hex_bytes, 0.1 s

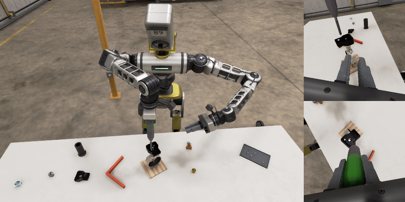R -22 579 509, -1 100 -1, -3 -1 -100, 30. L 162 706 589, -93 35 -14, 0 36 93, 16. Base. Camera 944, -2 65 76, 100 3 0

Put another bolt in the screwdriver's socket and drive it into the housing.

800800800800800800FDE800800800800800800DB8800800800
